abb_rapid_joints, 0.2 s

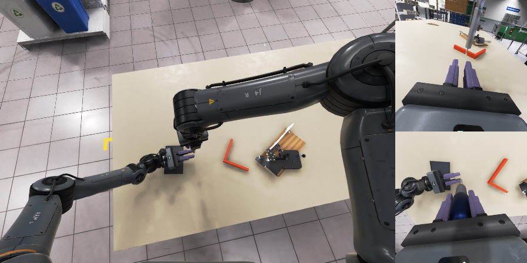R joints 104 4 -116 103 -63 7 -7, 402 17 247, 2 0 -100, 26 -97 0, 35. L joints 37 35 -106 72 29 37 -129, 405 32 56, 26 -96 -11, -97 -26 0, 17. Torso joints 505. Base. Head 0 69. Camera 216 0 852, 36 0 -93, 0 -100 0
T_ROB_R: MoveAbsJ [103.9,4.0,-115.7,103.1,-63.1,7.0,-7.0], vmax, fine, tool0;
T_ROB_R: g_MoveTo 35.2;
T_ROB_L: MoveAbsJ [37.2,35.0,-105.5,71.9,28.6,36.9,-128.6], vmax, fine, tool0;
T_ROB_L: g_MoveTo 16.7;
Set_torso [505.4];
Set_base [0.0,0.0,0.0];
Set_head [0.0,68.8];

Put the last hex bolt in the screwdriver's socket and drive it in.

T_ROB_R: MoveAbsJ [103.9,4.0,-115.7,103.1,-63.1,7.1,-7.1], vmax, fine, tool0;
T_ROB_R: g_MoveTo 0.0;
Set_head [0.1,68.8];
